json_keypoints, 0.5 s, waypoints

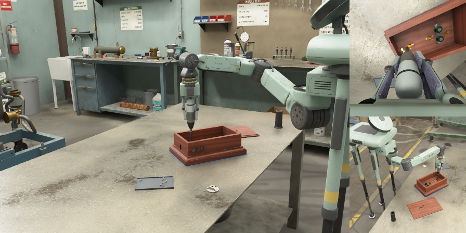R 718 77 956, -1 0 -100, -82 -57 1, 35. Base. Camera -55 1309 1359, 55 -79 -27, -82 -57 -3
{"arm": {"points": [719.6, 77.9, 1076.3, 741.1, 93.0, 956.0, 695.5, 61.7, 956.6]}, "base": [0.0, 0.0, 0.000]}

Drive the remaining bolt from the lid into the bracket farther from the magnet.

{"arm": {"points": [720.3, 76.7, 1075.1, 726.9, 81.6, 954.9, 710.4, 70.3, 955.2]}, "base": [0.3, -0.3, 0.000]}
